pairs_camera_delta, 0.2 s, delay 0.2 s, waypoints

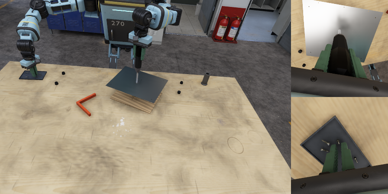R -738 -152 1309, -10 75 66, -35 59 -73, 9. L -35 -217 1048, -9 75 66, -88 -38 30, 33. Base. Camera 837, 10 -75 -65

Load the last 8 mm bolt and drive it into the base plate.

R: position x=-1 y=+6 z=+6 rotation rx=-0.3 ry=+0.3 rz=-0.9 grip=+1 | L: position x=-1 y=+11 z=+8 grip=-33 | base forward=+0 left=+0 turn_left=+0.0
